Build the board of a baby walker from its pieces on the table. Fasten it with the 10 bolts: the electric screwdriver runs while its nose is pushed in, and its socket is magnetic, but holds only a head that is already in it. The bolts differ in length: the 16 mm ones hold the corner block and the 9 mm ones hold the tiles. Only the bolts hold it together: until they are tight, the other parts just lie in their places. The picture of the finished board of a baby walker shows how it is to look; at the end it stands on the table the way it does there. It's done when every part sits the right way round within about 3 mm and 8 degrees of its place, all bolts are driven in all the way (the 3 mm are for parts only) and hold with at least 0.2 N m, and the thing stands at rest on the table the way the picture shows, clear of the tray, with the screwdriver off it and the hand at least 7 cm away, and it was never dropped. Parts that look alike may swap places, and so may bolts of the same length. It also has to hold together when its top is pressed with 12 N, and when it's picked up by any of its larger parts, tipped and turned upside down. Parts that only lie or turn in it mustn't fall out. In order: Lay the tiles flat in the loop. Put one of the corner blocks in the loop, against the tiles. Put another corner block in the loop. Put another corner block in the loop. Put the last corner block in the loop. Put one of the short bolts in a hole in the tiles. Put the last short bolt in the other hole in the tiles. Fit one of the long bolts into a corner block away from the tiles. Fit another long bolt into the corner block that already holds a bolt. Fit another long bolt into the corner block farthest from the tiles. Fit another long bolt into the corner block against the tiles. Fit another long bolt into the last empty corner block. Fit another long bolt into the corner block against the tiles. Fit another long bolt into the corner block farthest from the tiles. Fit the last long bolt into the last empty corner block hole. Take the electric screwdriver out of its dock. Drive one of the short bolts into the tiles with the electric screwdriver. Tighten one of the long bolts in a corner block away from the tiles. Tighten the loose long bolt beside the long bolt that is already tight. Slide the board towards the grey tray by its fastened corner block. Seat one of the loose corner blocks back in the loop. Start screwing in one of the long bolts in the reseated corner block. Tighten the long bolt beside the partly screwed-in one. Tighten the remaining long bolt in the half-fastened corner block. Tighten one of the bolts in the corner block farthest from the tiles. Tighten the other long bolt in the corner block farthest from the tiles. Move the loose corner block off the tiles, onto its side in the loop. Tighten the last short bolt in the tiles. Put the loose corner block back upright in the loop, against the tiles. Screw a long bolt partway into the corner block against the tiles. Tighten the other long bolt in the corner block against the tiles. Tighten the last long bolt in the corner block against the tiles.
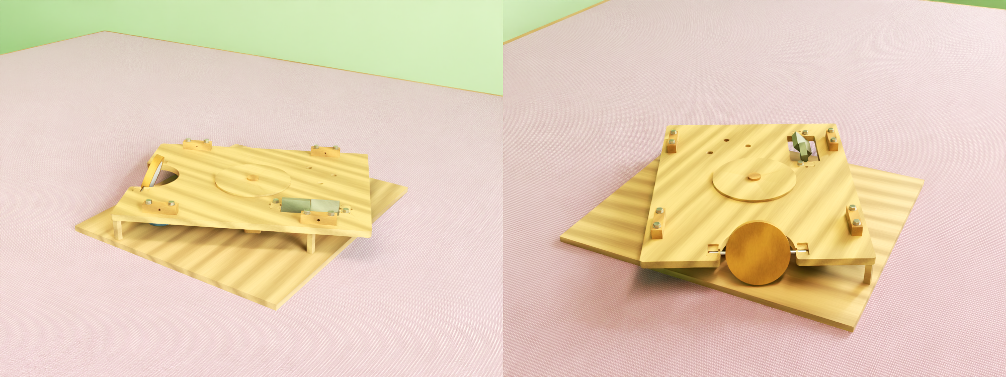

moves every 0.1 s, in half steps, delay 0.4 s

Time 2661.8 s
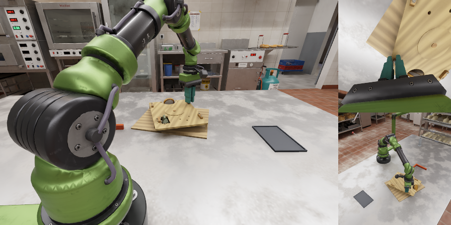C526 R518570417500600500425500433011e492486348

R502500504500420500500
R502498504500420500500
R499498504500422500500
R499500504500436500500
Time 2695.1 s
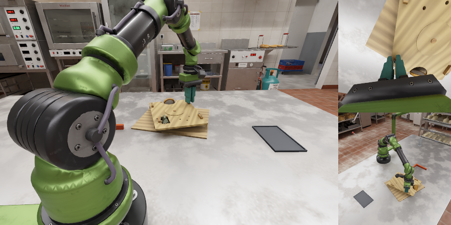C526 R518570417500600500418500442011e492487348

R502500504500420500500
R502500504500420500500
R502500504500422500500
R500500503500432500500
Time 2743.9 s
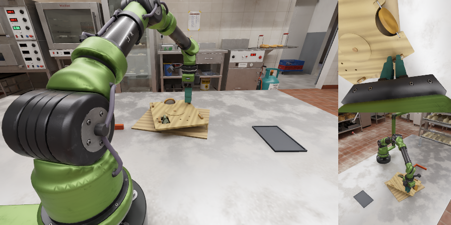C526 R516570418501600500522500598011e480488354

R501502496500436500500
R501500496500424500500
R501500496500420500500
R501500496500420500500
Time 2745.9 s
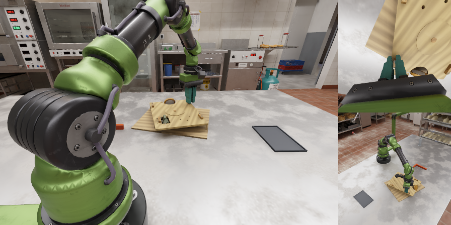C526 R519571417500600500416500445011e493487348

R499500504499420499500
R499500504500420500500
R499502504500420500500
R502502504500428500500
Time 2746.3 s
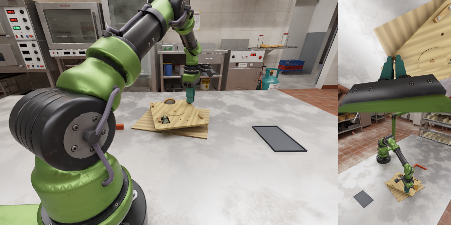C526 R519570418500600500461500408011e496488348

R499500504500444500500
R500500503500466500500
R501500501500486500500
R500500500500496500500
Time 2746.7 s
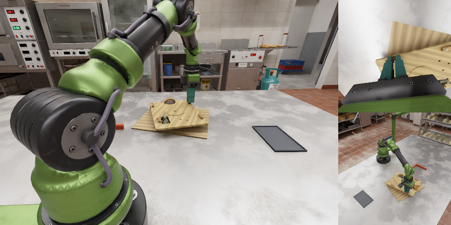C526 R519571418500600500519500402011e498490347

hold
hold
hold
hold
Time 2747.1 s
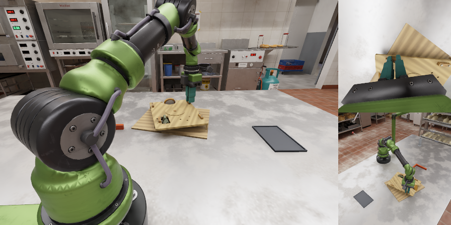C526 R519571419501600500546499411011e499491347

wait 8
R501500499
R501500499500500500497
R501500499500500500508
R500500500
R499500501500500500497
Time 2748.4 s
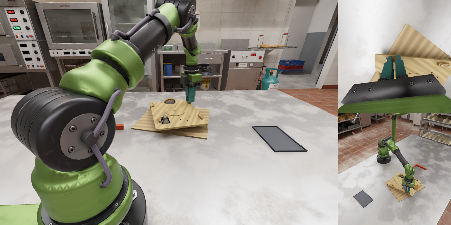C526 R519571419501600500546499411011e499491347

hold
R500500500500500500497
hold
hold
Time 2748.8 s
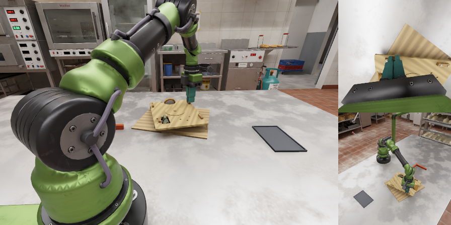C526 R519571419501600500546499411009e499490347

hold
hold
R500500500500506500500
R500500500500520500500
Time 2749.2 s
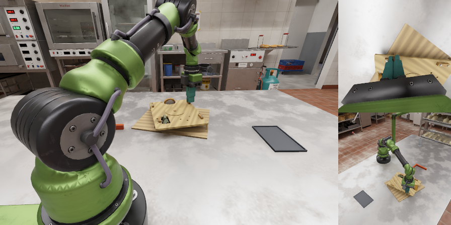C526 R519571419501600500546499411005e499490347

R501498499500538500500e503498497
R500500497503558500500
R500500497503574500500
R498500496500578500500
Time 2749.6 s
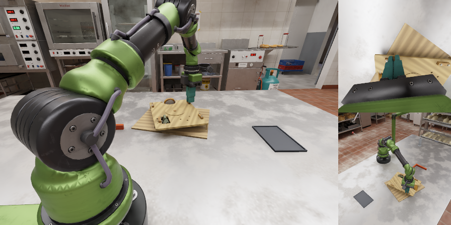C526 R519571419501600499543499410005e499490347

R498500496499580501500
R498500496500580500500
R498500496500580500500
R498500496500580500500
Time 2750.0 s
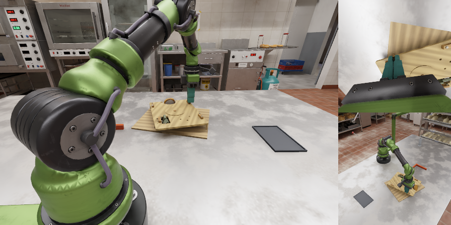C526 R519571418501600500507500400005e498489347

R498500496500580500500
R497498497500580500500
R497498497500580500500
R497498497500580500500
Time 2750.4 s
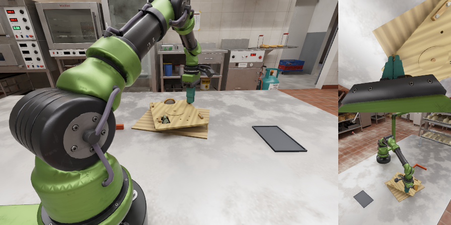C526 R519571417501600500444500417005e496488347

R496498499500580500500
R496500499500580500500
R497500500501580501500
R496500502501580501500
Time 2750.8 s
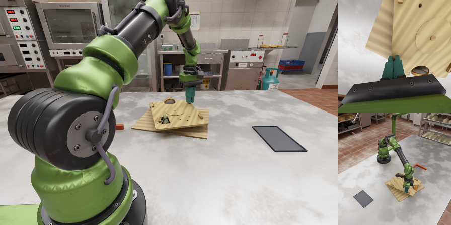C526 R518571417501600500407501463005e493487348

R496500502500580500500
R497500503500580500500
R497498503500580500500
R497498503501580499500
